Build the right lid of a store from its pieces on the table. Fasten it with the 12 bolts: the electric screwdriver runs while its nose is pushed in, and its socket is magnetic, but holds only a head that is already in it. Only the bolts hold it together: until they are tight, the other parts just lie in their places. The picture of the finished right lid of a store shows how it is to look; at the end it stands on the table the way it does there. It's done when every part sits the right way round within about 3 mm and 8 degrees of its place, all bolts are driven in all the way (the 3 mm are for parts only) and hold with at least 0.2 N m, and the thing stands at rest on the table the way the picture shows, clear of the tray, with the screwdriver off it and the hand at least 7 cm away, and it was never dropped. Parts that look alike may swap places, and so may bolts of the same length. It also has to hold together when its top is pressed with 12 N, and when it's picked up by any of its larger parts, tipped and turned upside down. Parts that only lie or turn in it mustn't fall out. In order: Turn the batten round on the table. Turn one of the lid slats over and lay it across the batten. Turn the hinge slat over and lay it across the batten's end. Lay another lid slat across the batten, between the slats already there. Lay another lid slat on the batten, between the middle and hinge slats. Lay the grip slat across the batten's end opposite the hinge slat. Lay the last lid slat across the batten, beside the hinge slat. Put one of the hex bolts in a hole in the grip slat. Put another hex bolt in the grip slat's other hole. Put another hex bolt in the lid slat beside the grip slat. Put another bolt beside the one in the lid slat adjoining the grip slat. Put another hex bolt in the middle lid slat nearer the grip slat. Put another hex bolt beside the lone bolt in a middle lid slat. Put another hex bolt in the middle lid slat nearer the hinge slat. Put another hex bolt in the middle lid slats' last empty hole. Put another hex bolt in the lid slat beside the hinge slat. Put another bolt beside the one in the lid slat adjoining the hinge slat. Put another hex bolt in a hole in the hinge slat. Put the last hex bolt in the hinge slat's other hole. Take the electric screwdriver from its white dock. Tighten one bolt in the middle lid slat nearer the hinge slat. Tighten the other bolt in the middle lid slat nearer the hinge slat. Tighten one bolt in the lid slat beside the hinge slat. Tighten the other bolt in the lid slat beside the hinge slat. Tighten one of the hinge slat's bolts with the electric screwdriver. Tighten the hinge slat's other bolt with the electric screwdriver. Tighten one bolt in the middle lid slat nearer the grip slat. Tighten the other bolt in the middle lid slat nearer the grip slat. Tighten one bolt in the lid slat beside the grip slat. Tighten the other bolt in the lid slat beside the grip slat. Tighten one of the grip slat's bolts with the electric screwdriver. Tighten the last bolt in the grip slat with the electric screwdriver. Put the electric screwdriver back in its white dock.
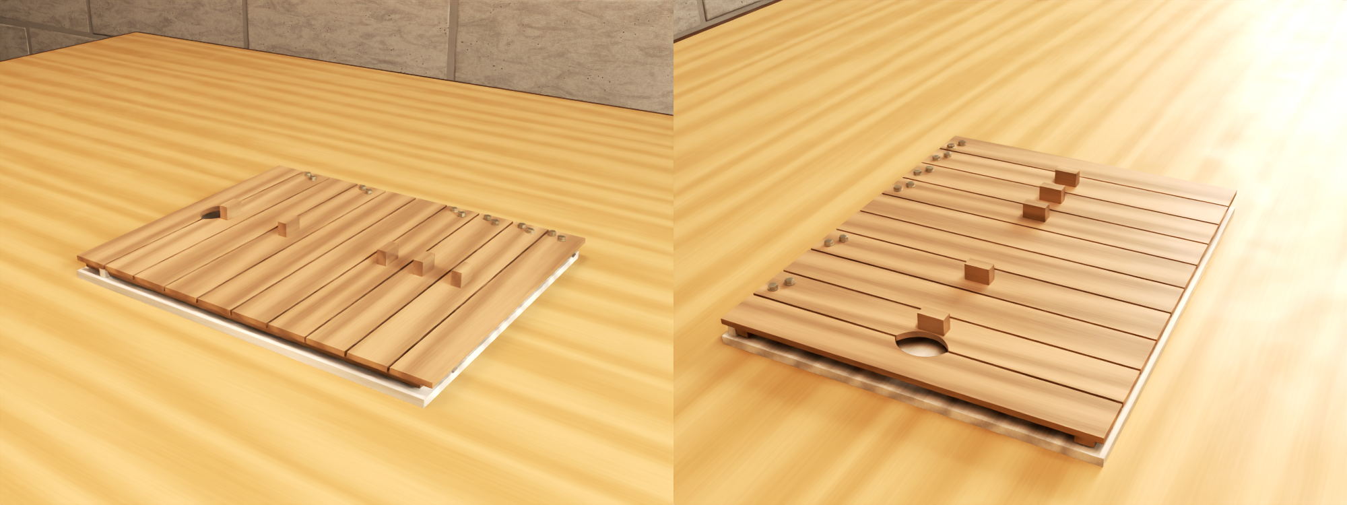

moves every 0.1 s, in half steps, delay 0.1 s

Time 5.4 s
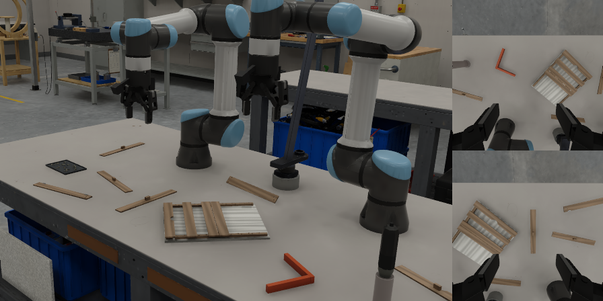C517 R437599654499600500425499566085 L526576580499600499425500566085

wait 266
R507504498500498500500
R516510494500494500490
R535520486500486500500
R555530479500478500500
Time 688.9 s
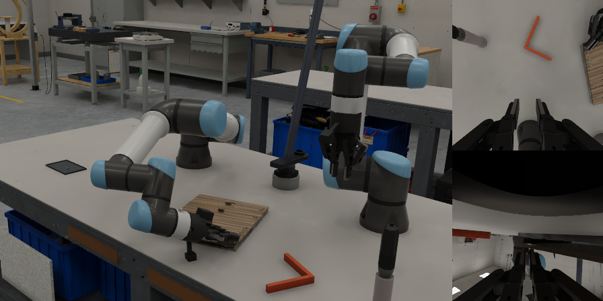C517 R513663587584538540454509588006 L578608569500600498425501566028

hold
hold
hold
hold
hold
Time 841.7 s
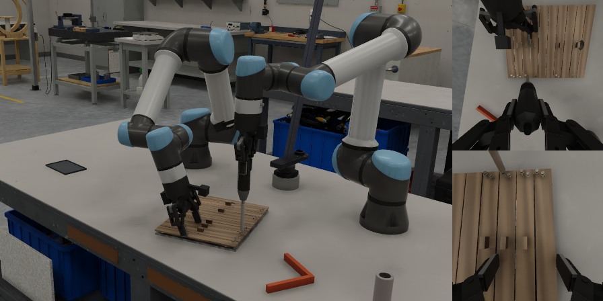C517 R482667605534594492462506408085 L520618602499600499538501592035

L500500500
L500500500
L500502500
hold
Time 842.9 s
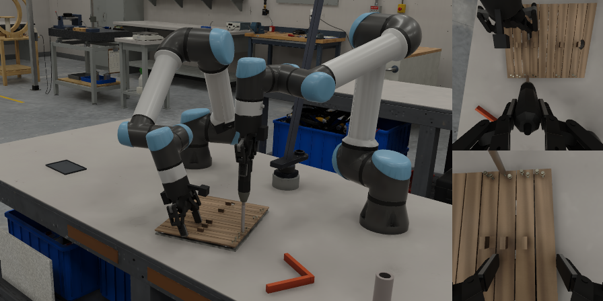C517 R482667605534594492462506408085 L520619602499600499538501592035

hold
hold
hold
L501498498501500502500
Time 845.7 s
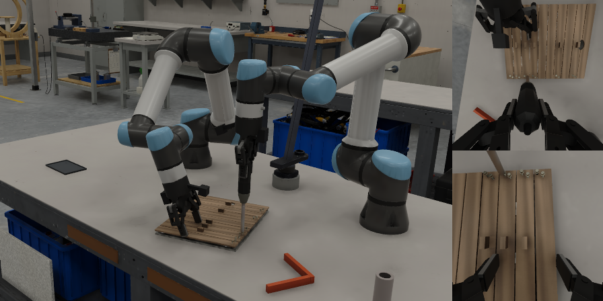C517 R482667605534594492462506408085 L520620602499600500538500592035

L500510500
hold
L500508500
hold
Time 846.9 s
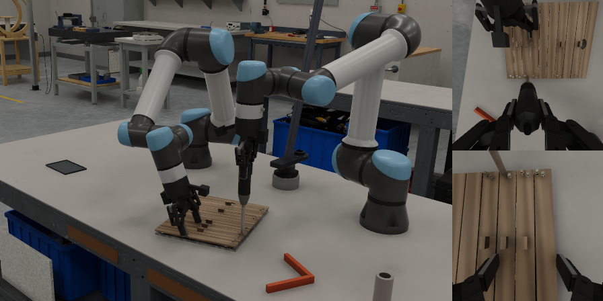C517 R482667605534594492462506408085 L520621601499600499538501592035

L499510502
hold
hold
L500510500
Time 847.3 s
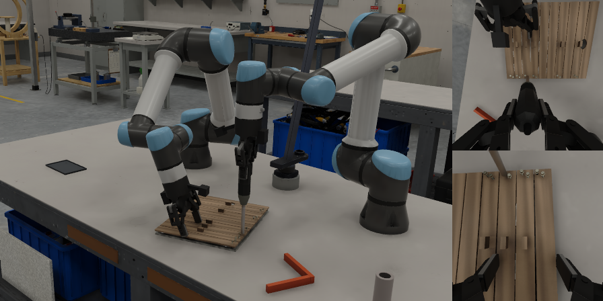C517 R482667605534594492462506408085 L520621602499600499538501592035

hold
hold
L499510502
hold
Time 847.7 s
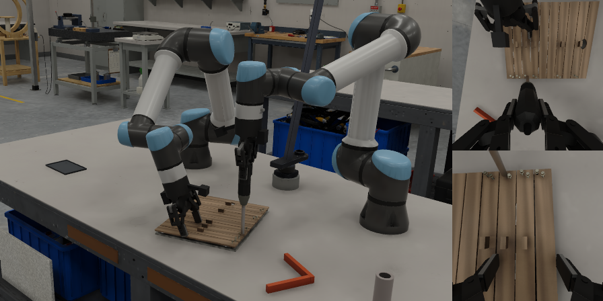C517 R482667605534594492462506408085 L520621601499600499538501592035

hold
L500512500
hold
hold
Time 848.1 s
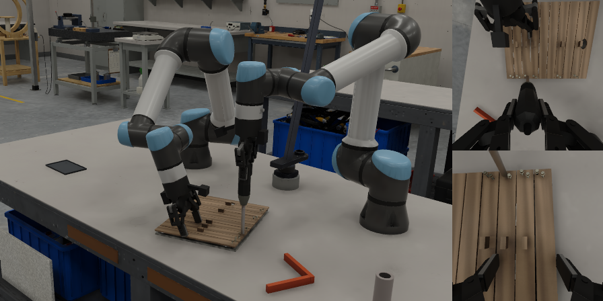C517 R482667605534594492462506408085 L520622601499600499538501592035

hold
hold
L499512502
hold
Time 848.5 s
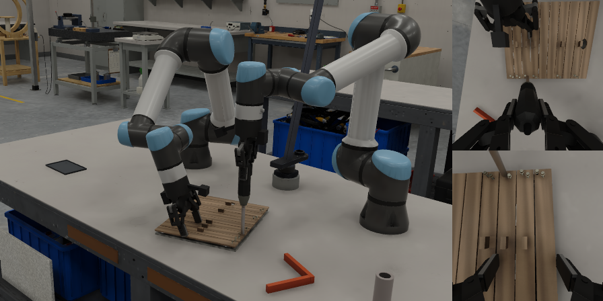C517 R482667605534594492462506408085 L520622601499600499538501592035

hold
L502512501
hold
L499512502
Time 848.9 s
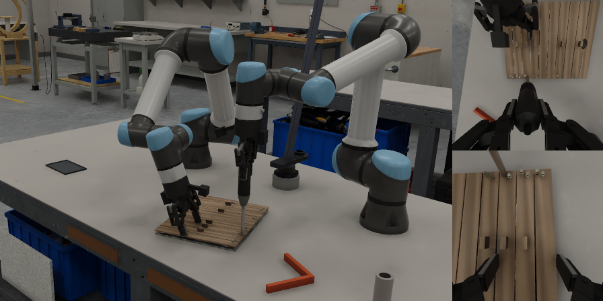C517 R482667605534594492462506408085 L520622601499600499538501592035

hold
hold
hold
L500514500
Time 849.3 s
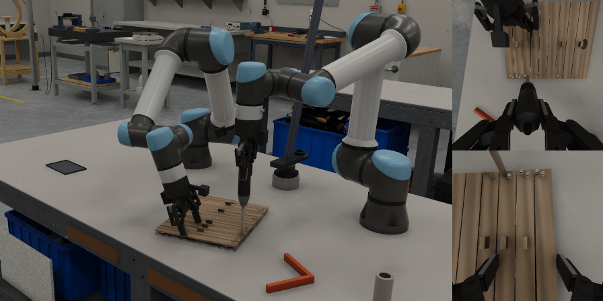C517 R482667605534594492462506408085 L520622602499600499538501592035

hold
hold
hold
hold
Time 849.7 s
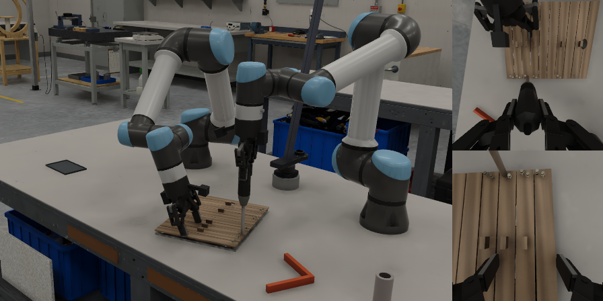C517 R482667605534594492462506408085 L520622601499600499538501592035

hold
hold
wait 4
R500502500
R500504500
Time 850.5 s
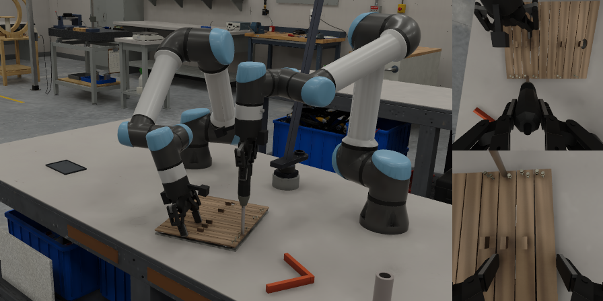C517 R482667605534594492462506408085 L520622601499600499538501592035

R500506500
R500506500
hold
hold
hold
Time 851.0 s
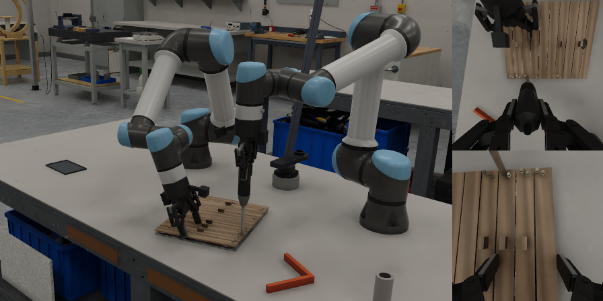C517 R482668605534594492462506408085 L520622601499600499538501592035

hold
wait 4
R500506500
hold
hold
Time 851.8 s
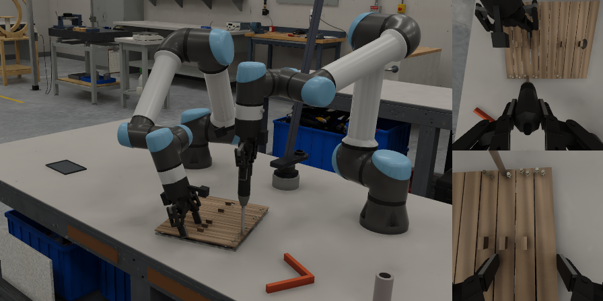C517 R482668605534594492462506408085 L520622601499600499538501592035

hold
hold
hold
hold
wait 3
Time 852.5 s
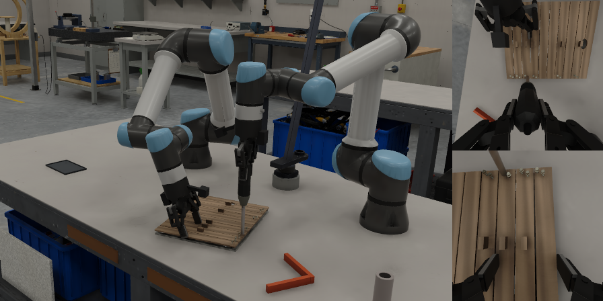C517 R482668605534594492462506408085 L520622601499600499538501592035

hold
hold
hold
hold
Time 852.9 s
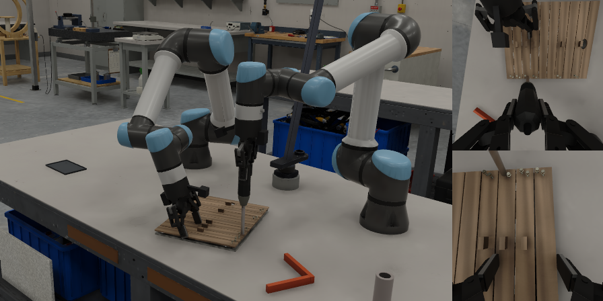C517 R482668605534594492462506408085 L520622601499600499538501592035

hold
hold
hold
hold
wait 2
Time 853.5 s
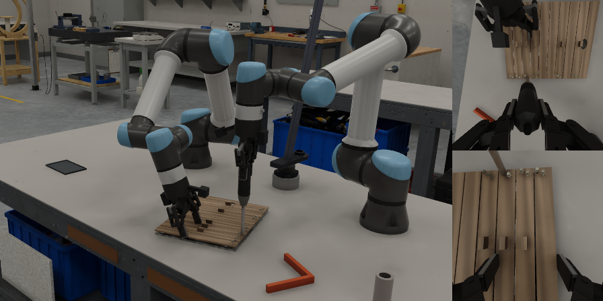C517 R482668605534594492462506408085 L520622601499600499538501592035

hold
hold
hold
hold
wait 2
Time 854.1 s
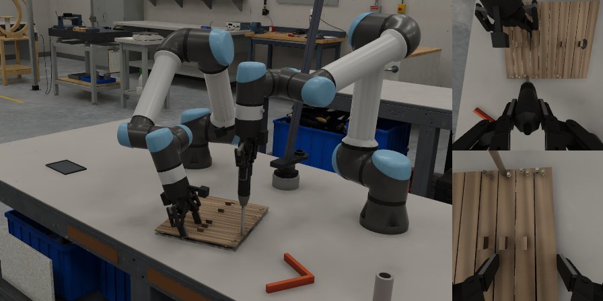C517 R482668605534594492462506408085 L520622601499600499538501592035

hold
hold
hold
hold
hold
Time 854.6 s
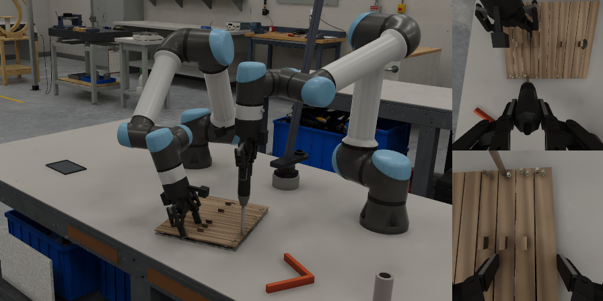C517 R482668605534594492462506408085 L520622601499600499538501592035

hold
hold
hold
hold
hold
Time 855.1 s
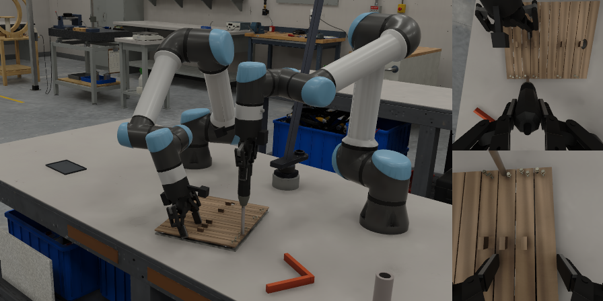C517 R482668605534594492462506408085 L520622601499600499538501592035

hold
hold
hold
hold
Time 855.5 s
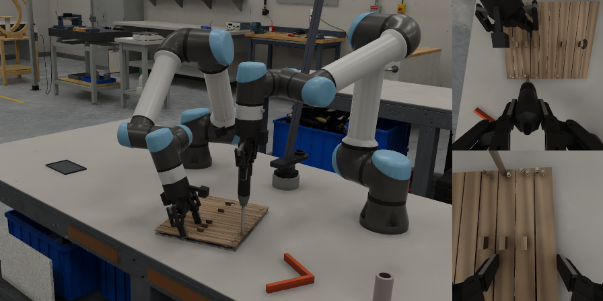C517 R482668605534594492462506408085 L520622601499600499538501592035

hold
hold
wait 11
R502506501
hold
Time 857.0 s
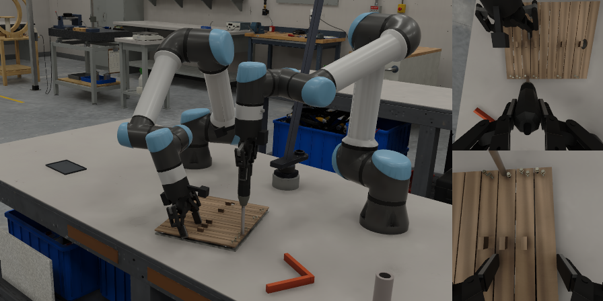C517 R482668605534594492462506408085 L520622601499600499538501592035

hold
L501512502
R500506500 L501504502
L500496500
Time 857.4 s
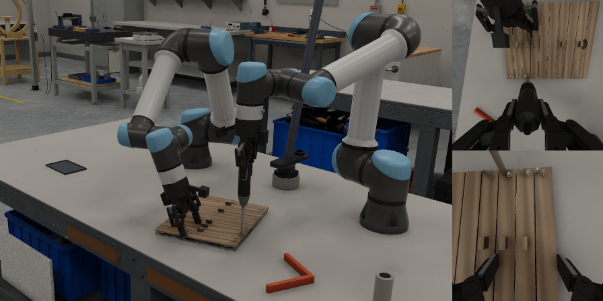C517 R482668605534594493462506408085 L520622601499600499538502592035

L501486498
L499480498
L495472495
L490478491
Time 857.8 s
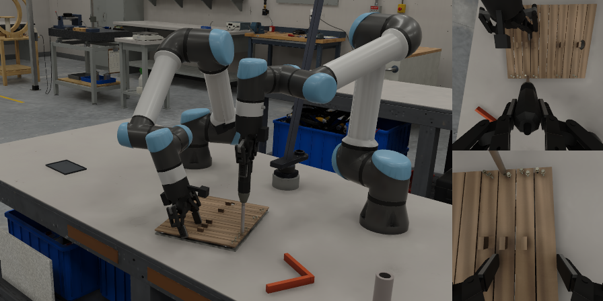C517 R482668605534594493462506408085 L520619601498600499538501592035

L488492491
L489502493
L493502496
L498502499
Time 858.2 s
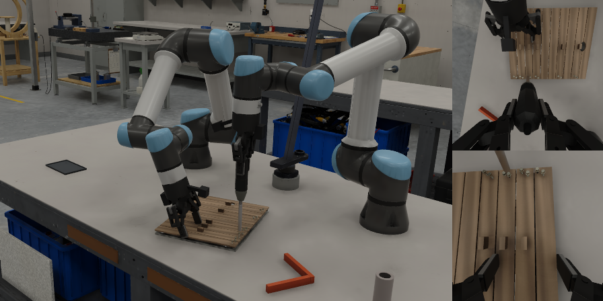C517 R482668605534594493462507408085 L517618599499600499538501592035

L500500500
hold
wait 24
L502500501
L502502501
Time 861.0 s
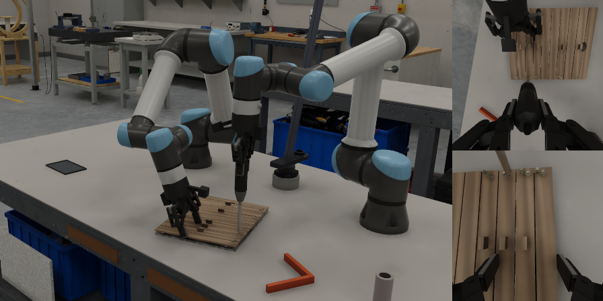C517 R482668605534594493462506408085 L517618599498600499538501592035

L502502501
L502504501
hold
L501502498
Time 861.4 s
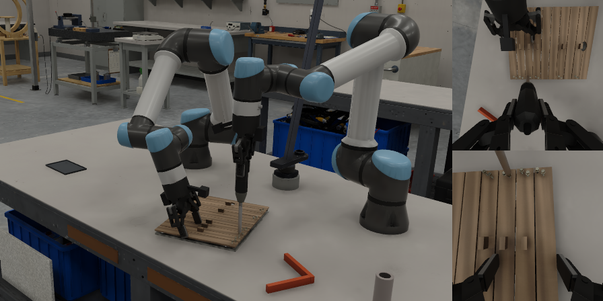C517 R482668605534594493462506408085 L518619600498600499538501592035

hold
L499500498
L501500498
L504500501
